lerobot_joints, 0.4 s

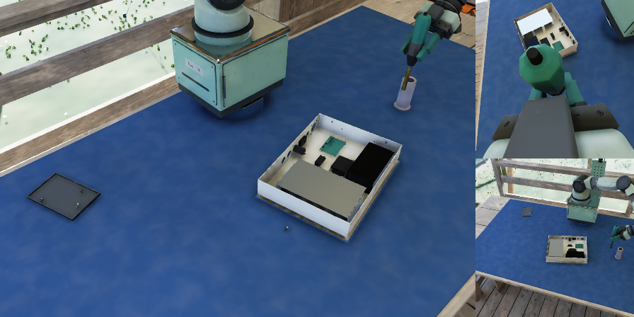R joints -72 68 -45 66 6 92 129, 381 286 221, -4 -75 -66, -100 5 0, 38. Camera 876 -760 830, -55 49 -68, 67 74 0
{"j1.pos": -72.2, "j2.pos": 68.3, "j3.pos": -44.7, "j4.pos": 65.5, "j5.pos": 5.9, "j6.pos": 91.7, "j7.pos": 128.6, "grip.pos": 41}

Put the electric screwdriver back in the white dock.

{"j1.pos": -77.8, "j2.pos": 68.8, "j3.pos": -43.1, "j4.pos": 60.6, "j5.pos": 1.5, "j6.pos": 90.6, "j7.pos": 124.3, "grip.pos": 30}
